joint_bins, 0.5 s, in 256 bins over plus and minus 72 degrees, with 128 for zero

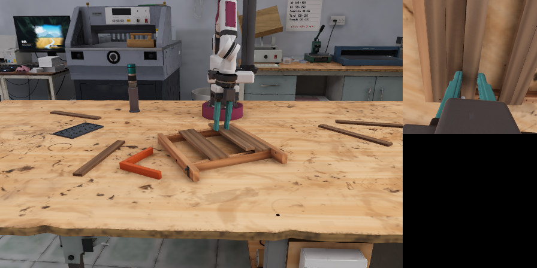R joints -2 30 124 -18 33 -24, 314 -10 52, -4 -8 -100, 43 -90 5, 26. Camera 1349 -32 384, -94 -4 -33, -4 100 -1

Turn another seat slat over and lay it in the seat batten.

125 129 129 121 125 139 64
